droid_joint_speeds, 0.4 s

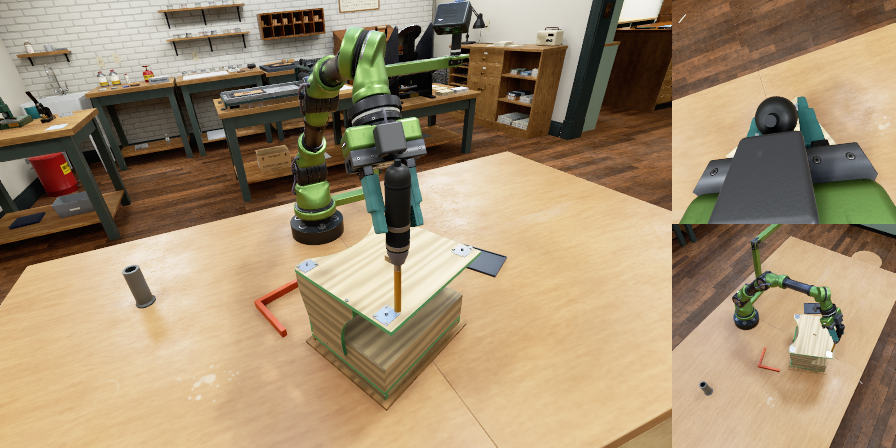R joints 1 35 -7 43 -20 83 -22, 612 -47 1121, 53 -6 -85, -13 -99 -1, 36. Camera 957 -238 1350, -83 26 -50, 35 93 -9

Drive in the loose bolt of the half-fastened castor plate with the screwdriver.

[0.00, -0.01, 0.00, 0.05, 0.01, -0.05, 0.02, 0.72]
